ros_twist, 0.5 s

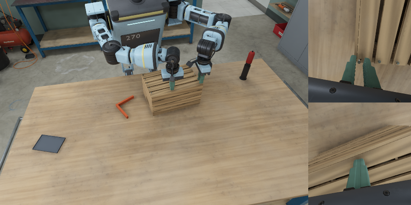R 541 58 172, 0 0 -100, -15 -99 0, 0. L 552 225 189, 0 0 -100, -99 15 0, 16. Base. Camera 1310 -250 931, -66 17 -73, 30 95 -4

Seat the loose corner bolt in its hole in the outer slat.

right_twist: {linear: {x: 0.000, y: 0.000, z: 0.000}, angular: {x: 0.00, y: 0.00, z: 0.00}}
right_gripper: {position: 0.000}
left_twist: {linear: {x: 0.000, y: 0.000, z: 0.000}, angular: {x: 0.00, y: 0.00, z: 0.00}}
left_gripper: {position: 0.016}
cmd_vel: {linear: {x: 0.000, y: 0.000}, angular: {z: 0.000}}
